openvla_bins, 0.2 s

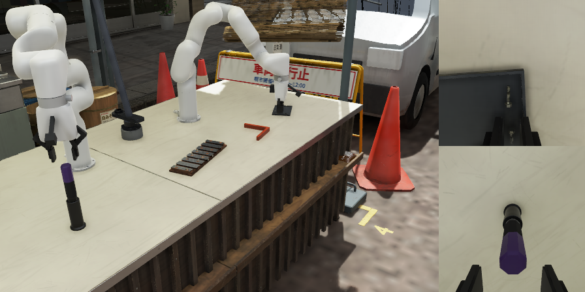R -455 20 1211, 3 91 41, -99 9 -11, 54. L 320 -203 2179, 3 91 41, -30 40 -87, 15. Camera 757, -3 -91 -41

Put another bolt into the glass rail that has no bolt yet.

128 128 128 128 128 128 154 129 129 129 128 128 128 43
